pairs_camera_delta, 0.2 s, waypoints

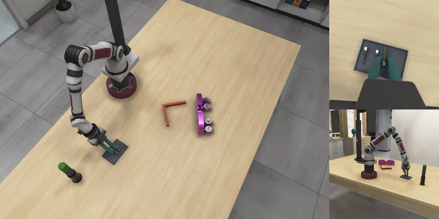R -255 194 1179, 45 61 65, -42 79 -46, 13. Camera 1158, 0 -50 -87

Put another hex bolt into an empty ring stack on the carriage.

position x=+39 y=-13 z=-7 rotation rx=+2.0 ry=-6.7 rz=-8.8 grip=-13
